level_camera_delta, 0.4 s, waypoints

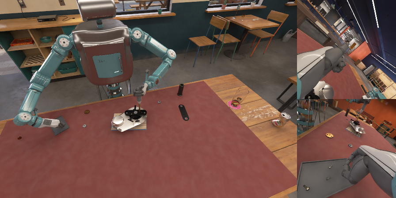R -611 829 543, -1 96 26, 100 0 2, 0, tips 18 41 106, 19 53 107, 7 45 62. L -117 583 639, -95 -7 -29, -29 4 96, 0, tips 66 -95 79, 22 -37 71, 5 -35 68. Base. Camera 850, 0 71 70, 100 -1 0

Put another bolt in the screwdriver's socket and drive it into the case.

R511486502505504496500t500504497i501496497m500500501 L500492500500500501500t498499500i501498495m500497493
